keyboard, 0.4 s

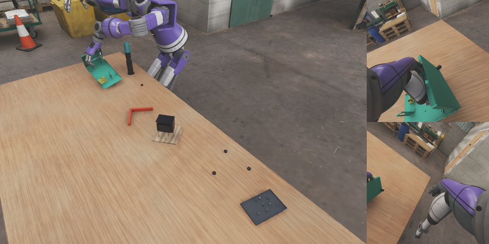R -707 461 1704, 0 100 0, -79 0 -61, 96, tips 15 -12 123, 21 106 124, 4 106 125, -13 107 122. L -578 708 1461, 0 96 27, 74 -18 65, 57, tips 14 -12 124, 21 -85 125, 4 -85 125, -12 -79 122. Base. Camera 845, 0 65 76, 100 0 0

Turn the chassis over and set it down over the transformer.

L> a11 r26 s8 i12 q10 l2 x15
